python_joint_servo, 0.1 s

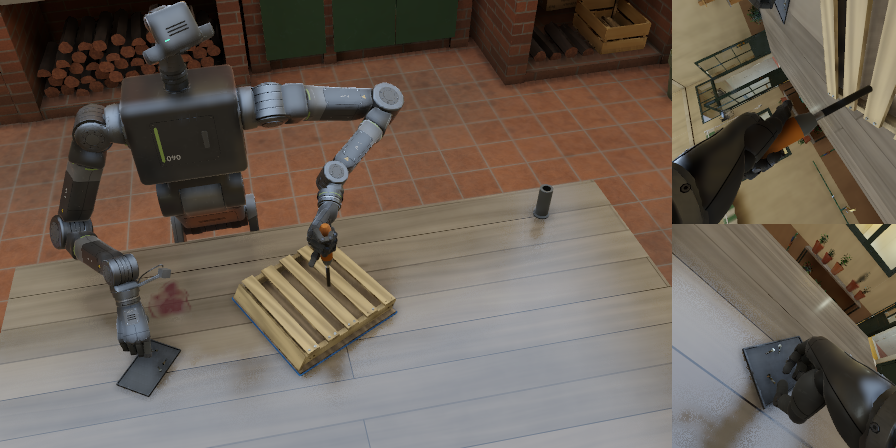R joints 5 27 -26 117 9 -73 29, 402 -177 20, 0 0 -100, 99 11 0, 2, tips 18 34 107, 18 60 108, 7 44 74, -10 40 66, -21 39 60. L joints -41 72 18 140 1 -28 -15, 403 324 237, 87 37 -32, -36 93 9, 0, tips 66 -96 78, 22 -30 71, 6 -28 61, -11 -27 54, -28 -39 69. Torso joints 324. Base. Camera 1530 158 1415, -72 11 -68, 18 98 -4
right.servo_j([0.080, 0.473, -0.447, 2.037, 0.161, -1.275, 0.503])
right.gripper.move(0.002)
right.move_thumb(0.018, 0.034, 0.107)
right.move_index(0.018, 0.060, 0.108)
right.move_middle(0.007, 0.044, 0.074)
right.move_ring(-0.010, 0.040, 0.066)
right.move_little(-0.021, 0.039, 0.060)
left.servo_j([-0.719, 1.263, 0.321, 2.443, 0.010, -0.492, -0.269])
left.gripper.move(0.000)
left.move_thumb(0.066, -0.096, 0.078)
left.move_index(0.022, -0.030, 0.071)
left.move_middle(0.006, -0.028, 0.061)
left.move_ring(-0.011, -0.027, 0.054)
left.move_little(-0.028, -0.039, 0.069)
torso.move(0.324)
base.move(0.000, 0.000, 0.000)

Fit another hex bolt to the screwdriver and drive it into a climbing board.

right.servo_j([0.077, 0.459, -0.449, 2.035, 0.135, -1.283, 0.520])
right.move_little(-0.021, 0.039, 0.059)
left.servo_j([-0.661, 1.283, 0.269, 2.446, 0.007, -0.525, -0.244])
left.move_thumb(0.064, -0.095, 0.080)
left.move_index(0.022, -0.029, 0.067)
left.move_middle(0.006, -0.031, 0.059)
left.move_ring(-0.011, -0.028, 0.051)
left.move_little(-0.028, -0.040, 0.067)
